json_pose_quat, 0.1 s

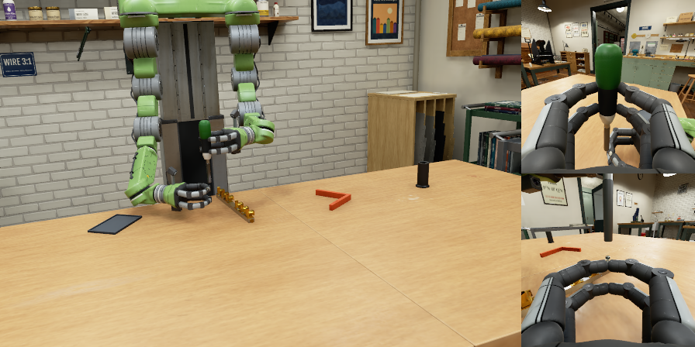R 546 -101 833, 64 77 0, 77 -64 0, 0, tips 19 -6 130, 18 7 130, -18 6 130, -18 -6 130. L 548 -96 996, 47 -89 0, -89 -47 0, 22, tips 19 18 145, 18 -20 145, -18 -20 146, -18 18 146. Base. Camera 1858 -417 1242, -91 34 -25, 36 93 -5
{"right": {"position": [0.546, -0.101, 0.833], "rotation": [0.298, -0.641, -0.300, -0.641], "gripper": 0.000, "thumb": [0.019, -0.006, 0.130], "index": [0.018, 0.007, 0.130], "middle": [-0.018, 0.006, 0.130], "ring": [-0.018, -0.006, 0.130]}, "left": {"position": [0.548, -0.096, 0.996], "rotation": [0.366, 0.606, -0.366, 0.605], "gripper": 0.022, "thumb": [0.019, 0.018, 0.145], "index": [0.018, -0.020, 0.145], "middle": [-0.018, -0.020, 0.146], "ring": [-0.018, 0.018, 0.146]}, "base": [0.000, 0.000, 0.000]}

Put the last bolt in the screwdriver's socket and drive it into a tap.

{"right": {"position": [0.552, -0.095, 0.835], "rotation": [0.299, -0.640, -0.297, -0.642], "thumb": [0.019, -0.002, 0.127], "index": [0.018, 0.000, 0.126], "middle": [-0.018, -0.003, 0.125], "ring": [-0.018, 0.003, 0.125]}, "left": {"position": [0.548, -0.096, 0.997], "gripper": 0.007, "thumb": [0.019, -0.012, 0.128], "index": [0.016, 0.024, 0.117], "middle": [-0.020, 0.026, 0.116], "ring": [-0.020, -0.026, 0.117]}}
